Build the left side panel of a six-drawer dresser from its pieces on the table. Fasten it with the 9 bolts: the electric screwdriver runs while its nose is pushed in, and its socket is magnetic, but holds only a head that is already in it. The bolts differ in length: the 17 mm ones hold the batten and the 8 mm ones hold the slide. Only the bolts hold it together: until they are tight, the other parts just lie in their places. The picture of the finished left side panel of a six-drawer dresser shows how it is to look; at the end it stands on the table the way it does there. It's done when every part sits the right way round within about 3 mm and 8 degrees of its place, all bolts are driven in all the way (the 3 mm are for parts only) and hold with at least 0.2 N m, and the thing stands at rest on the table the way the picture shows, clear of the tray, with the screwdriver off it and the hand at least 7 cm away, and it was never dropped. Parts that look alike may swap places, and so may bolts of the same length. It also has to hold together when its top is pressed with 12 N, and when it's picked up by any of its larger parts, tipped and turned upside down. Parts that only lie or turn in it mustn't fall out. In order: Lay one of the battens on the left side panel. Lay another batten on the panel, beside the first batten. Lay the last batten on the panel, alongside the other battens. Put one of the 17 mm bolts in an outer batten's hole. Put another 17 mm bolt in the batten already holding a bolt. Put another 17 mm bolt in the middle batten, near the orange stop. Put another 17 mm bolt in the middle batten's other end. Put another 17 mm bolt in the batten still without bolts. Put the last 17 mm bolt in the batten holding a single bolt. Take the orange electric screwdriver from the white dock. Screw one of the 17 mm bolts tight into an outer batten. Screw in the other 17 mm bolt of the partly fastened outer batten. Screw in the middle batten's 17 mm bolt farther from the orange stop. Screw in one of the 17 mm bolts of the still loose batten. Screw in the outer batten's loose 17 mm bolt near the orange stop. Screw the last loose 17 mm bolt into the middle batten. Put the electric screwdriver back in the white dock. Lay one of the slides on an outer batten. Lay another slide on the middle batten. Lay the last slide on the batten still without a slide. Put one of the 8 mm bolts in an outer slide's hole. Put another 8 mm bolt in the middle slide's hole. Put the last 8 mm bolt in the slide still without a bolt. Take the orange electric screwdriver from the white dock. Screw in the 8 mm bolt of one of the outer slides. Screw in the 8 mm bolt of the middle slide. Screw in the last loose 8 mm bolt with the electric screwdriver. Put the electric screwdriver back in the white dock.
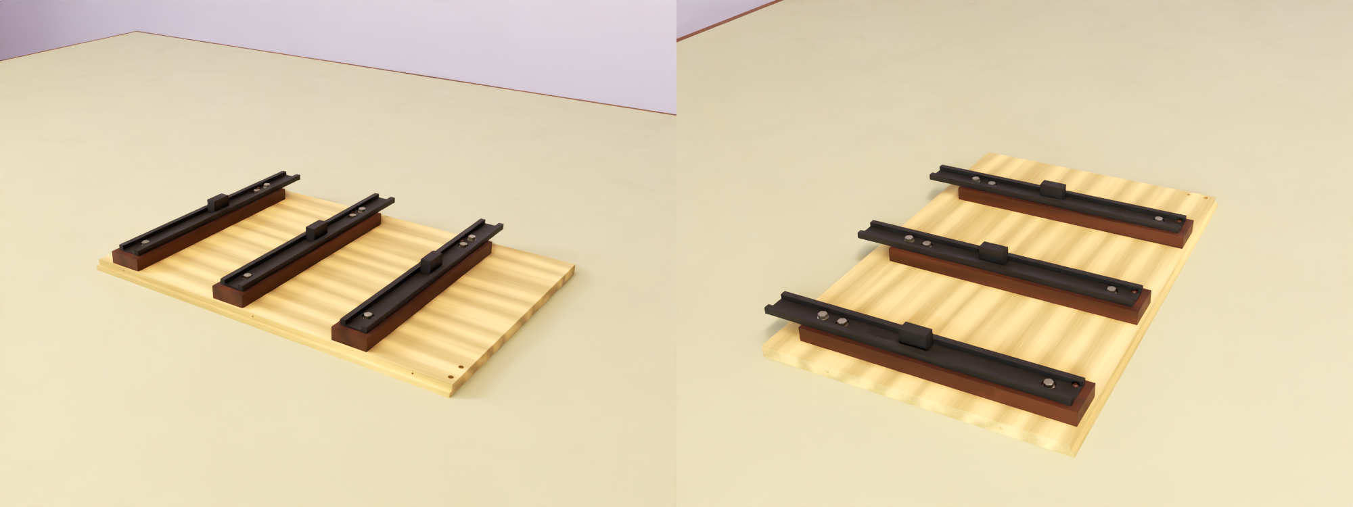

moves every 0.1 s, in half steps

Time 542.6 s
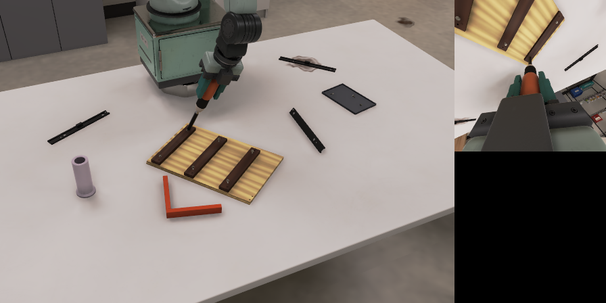C539 R492683533465591520410473466035e502559562

R503490496
R503492498
R502496499
hold
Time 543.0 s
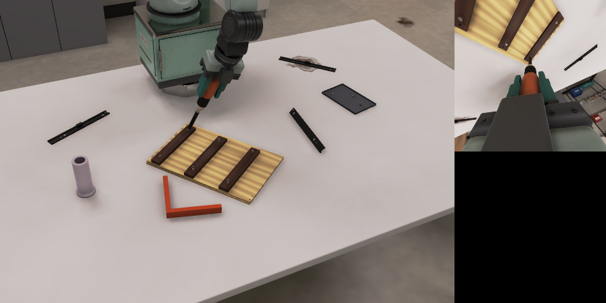C539 R492682532465592520410473466035e502559562

hold
hold
hold
hold
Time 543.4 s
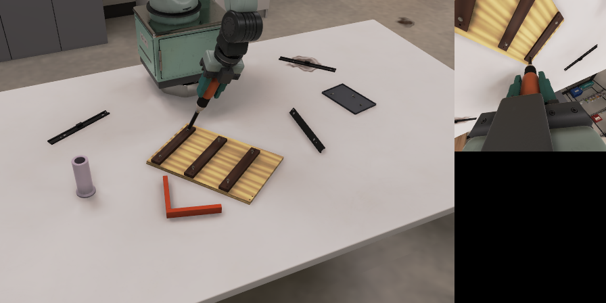C539 R492682532465592520410473466035e502559562

hold
hold
hold
hold
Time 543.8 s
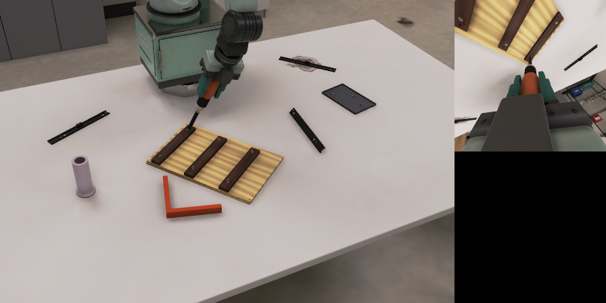C539 R492682532465592520410473466035e502559562

hold
hold
hold
hold
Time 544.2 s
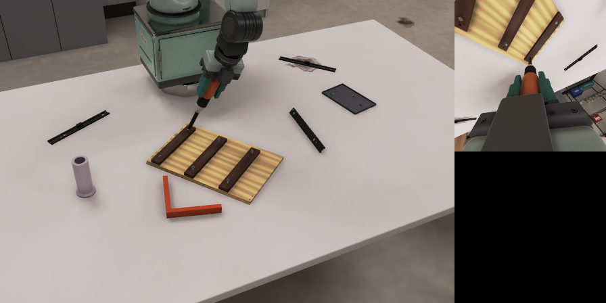C539 R492682532465592520410473466035e502559562

hold
hold
hold
hold
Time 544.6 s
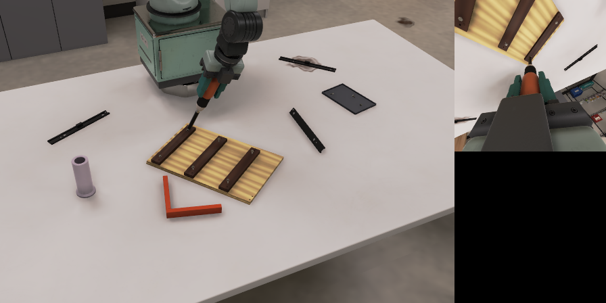C539 R492682532465592520410473466035e502559562

hold
hold
hold
hold
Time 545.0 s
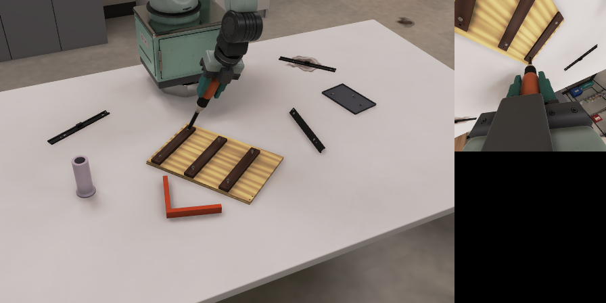C539 R492682532465592520410473466035e502559562

hold
hold
hold
hold
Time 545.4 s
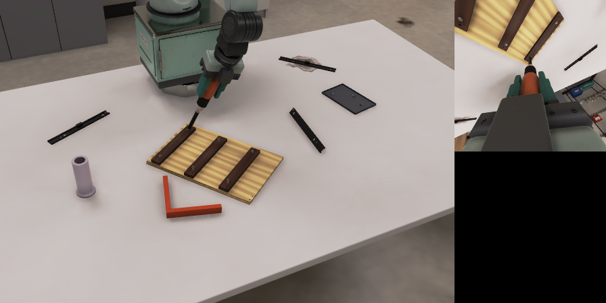C539 R492682532465592520410473466035e502559562

hold
hold
hold
hold
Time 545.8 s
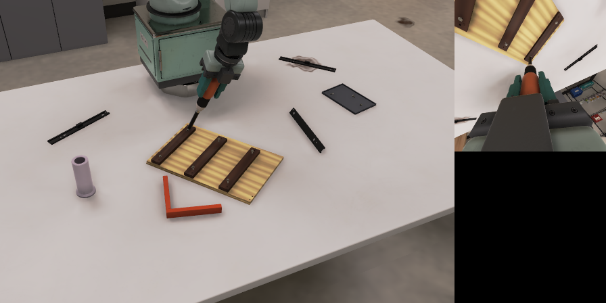C539 R492682532465592520410473466035e502559562

hold
hold
hold
hold
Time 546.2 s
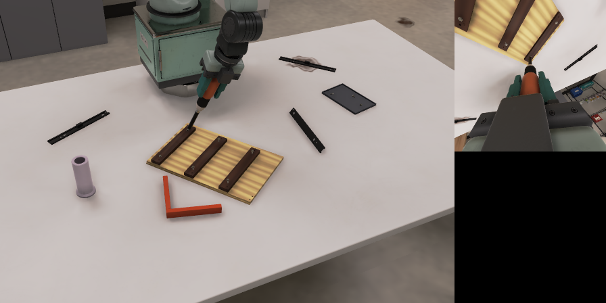C539 R492682532465592520410473466035e502559562

hold
hold
hold
hold
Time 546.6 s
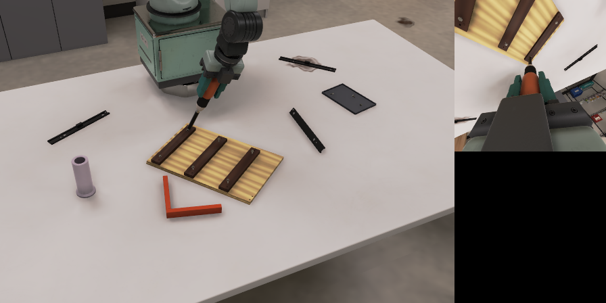C539 R492682532465592520410473466035e502559562

hold
hold
hold
hold
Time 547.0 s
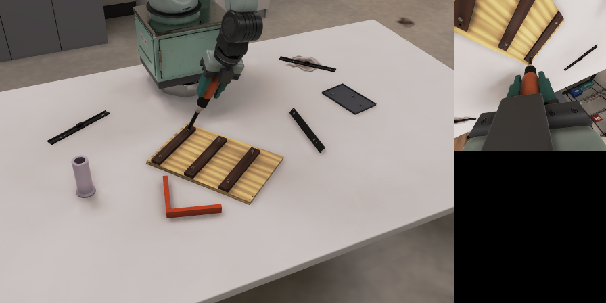C539 R492682532465592520410473466035e502559562

hold
hold
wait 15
R502498499
R502492499
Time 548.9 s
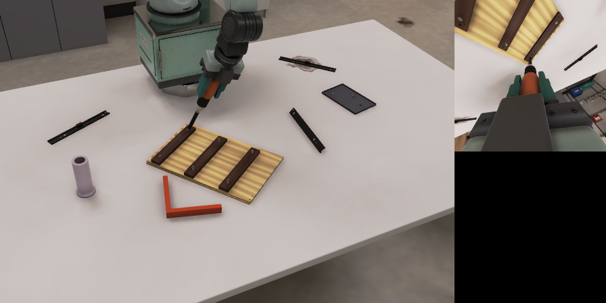C539 R492682532465592520410473466035e502559562

R505486497498500497500
R510480492495500491500
R513476490492500486500
R518470488488500482500
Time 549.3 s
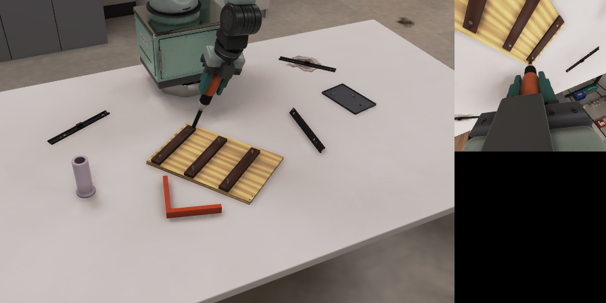C539 R494678531471594517408478467035e499555565

R522470486485502476500
R524476485485502474500
R523484483486500471500
R519494485486498476500
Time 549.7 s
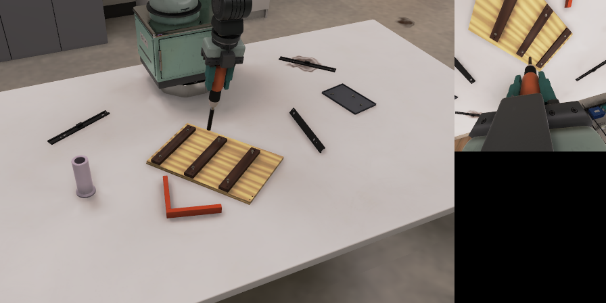C539 R499674528489599507405492469035e490549569

R514500488489498481500
R510506492493498488500
R507508496496500493500
R504506500498500497500
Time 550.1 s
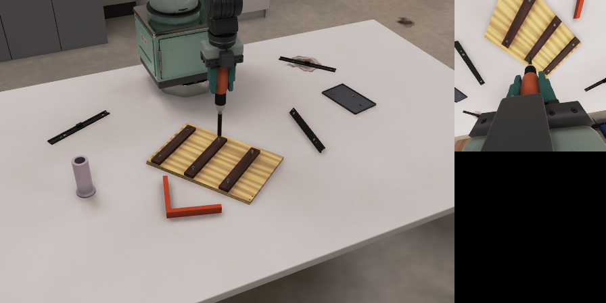C539 R502675526500600501405500468035e487549569

R500504500
hold
hold
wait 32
R501500502
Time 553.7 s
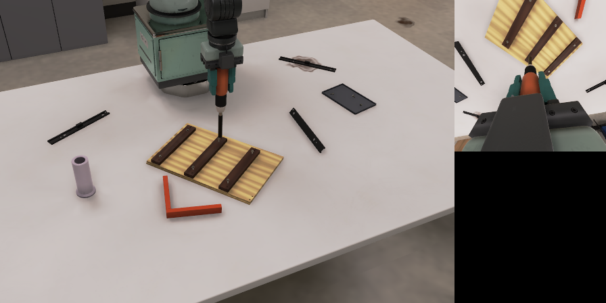C539 R502676526500600500405500468035e486549568

R499500503
R498502505
R497506506
R496508509
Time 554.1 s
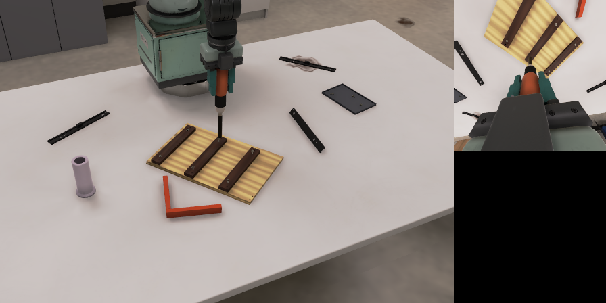C539 R501677527500600500405500468035e487549568

R495506507
R497506504
R501506502
R501504502
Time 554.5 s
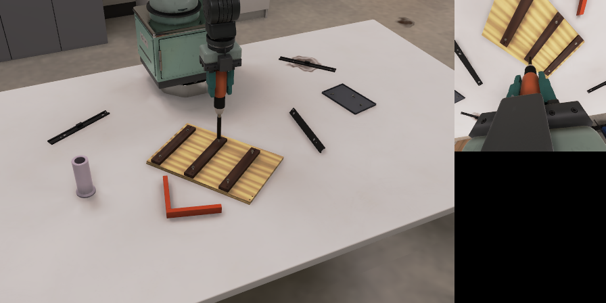C539 R501678528500600500405500468035e487550567

R502502499
R501502497
hold
hold
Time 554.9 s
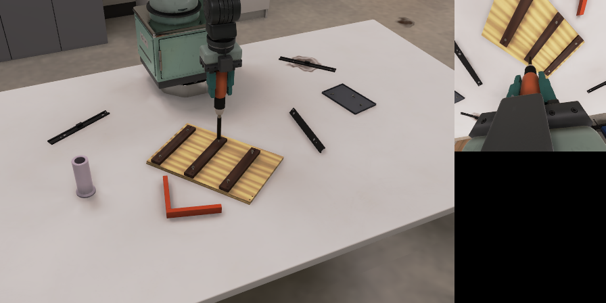C539 R501679528500600501405500468035e487550567

R501502502
hold
hold
hold
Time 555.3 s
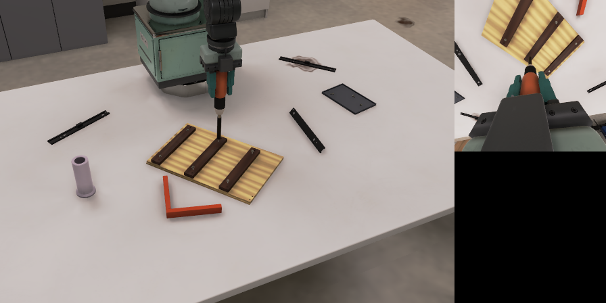C539 R501679528499600500405500468035e487550567

R500502500
hold
hold
R500504500
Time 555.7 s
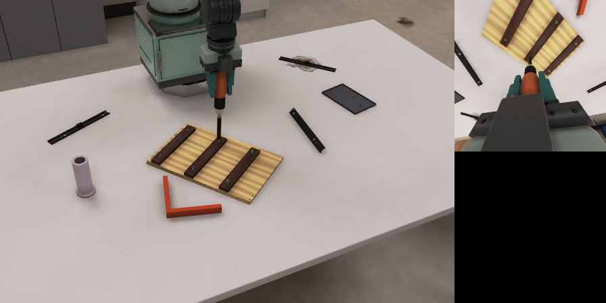C539 R501679528500600500405500468035e487550567

R500506500
hold
R500506500
hold
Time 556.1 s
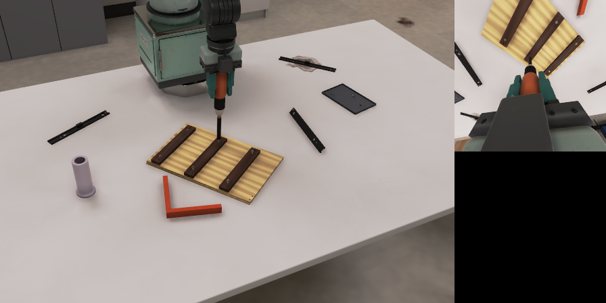C539 R501679528500600501405500468035e487550567

R501506502
hold
R500506500
R500506500
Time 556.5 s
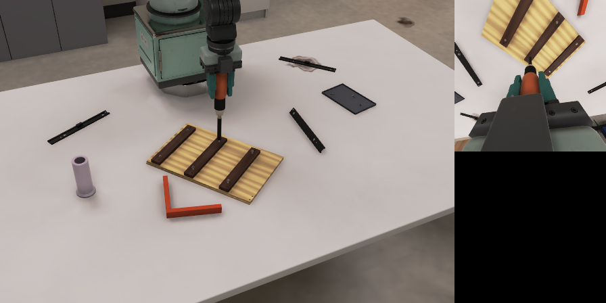C539 R501680528500600501405500468035e487550566

hold
R501508502
hold
hold
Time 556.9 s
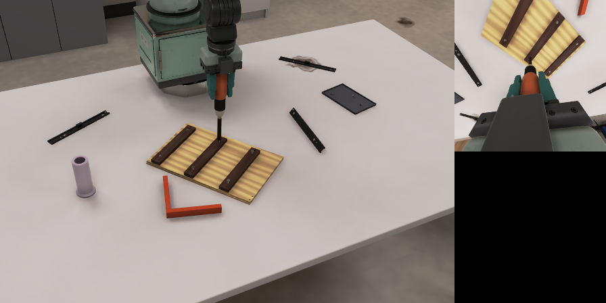C539 R501680528500600500405500468035e488551566

hold
R501508502
hold
hold
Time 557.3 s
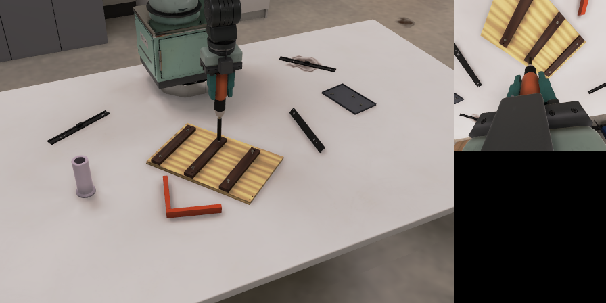C539 R501680528499600500405500468035e488551566

hold
R500508500
hold
hold
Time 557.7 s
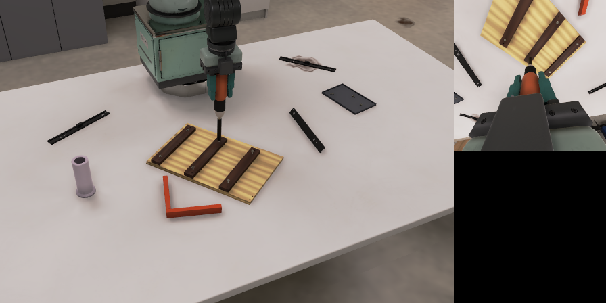C539 R501680528500600500405500468035e488551566

R501508502
hold
hold
hold
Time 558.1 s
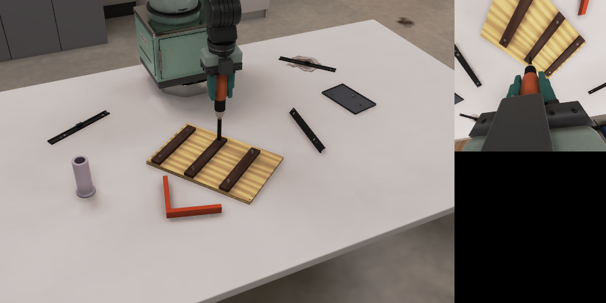C539 R501681528499600500405500468035e488551566

hold
R501508502
hold
hold
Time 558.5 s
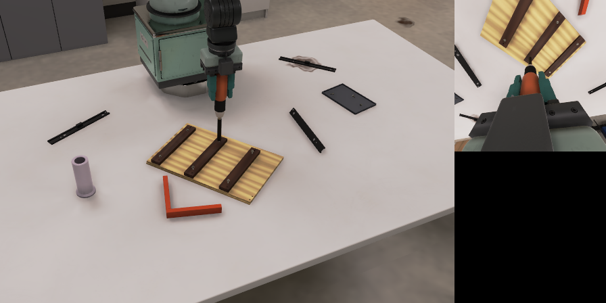C539 R501681528499600500405499468035e488551566

hold
R500508500
hold
hold
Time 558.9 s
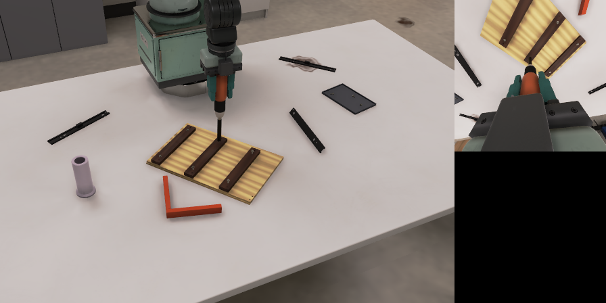C539 R501681528499600501405500468035e488551565

R501508502
hold
hold
hold
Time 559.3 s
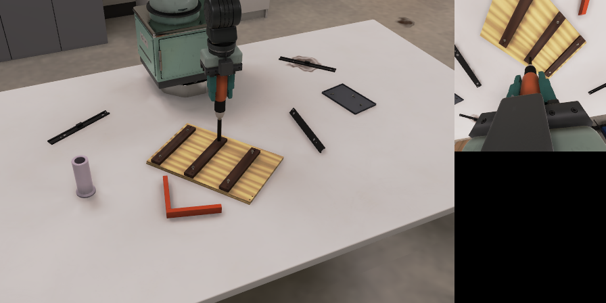C539 R501681528499600500405500468035e488551565

hold
hold
R501508502
hold
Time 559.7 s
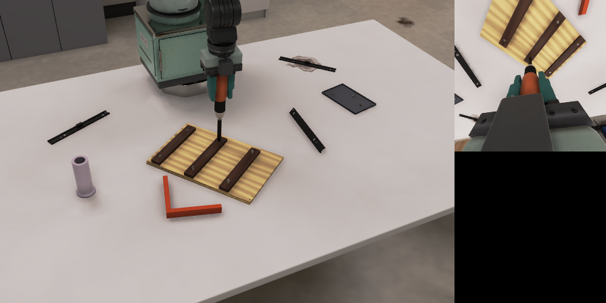C539 R501681528499600500405499468035e488551565

hold
hold
hold
R500508500
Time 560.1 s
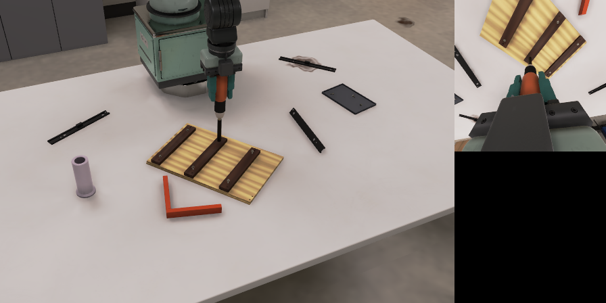C539 R501681528499600500405500468035e489551565

hold
hold
hold
hold
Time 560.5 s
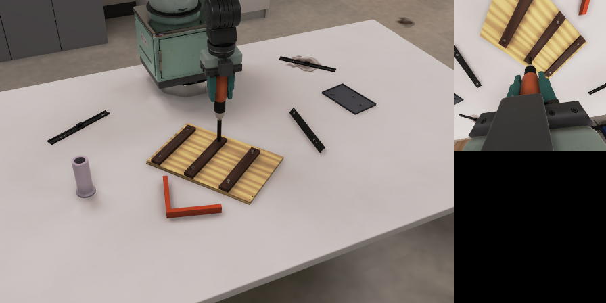C539 R501682528499600501405500468035e488552565

R501508502
hold
hold
hold
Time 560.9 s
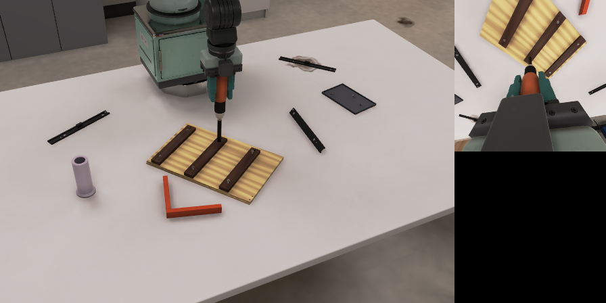C539 R501682528499600500405500468035e489552565

hold
hold
R501508502
hold
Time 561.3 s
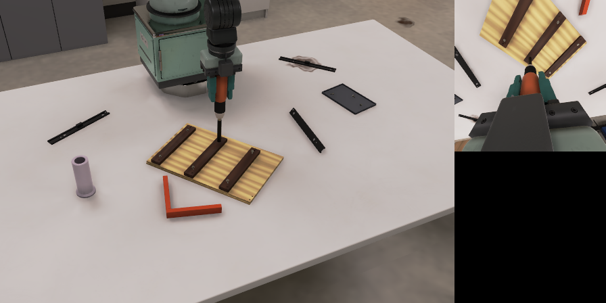C539 R501682528499600500405499468035e489552565

hold
hold
hold
hold
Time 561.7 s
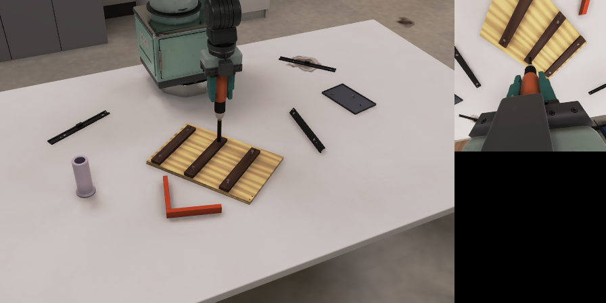C539 R501682528499600500405499468035e489552565

hold
hold
Re490504490
hold
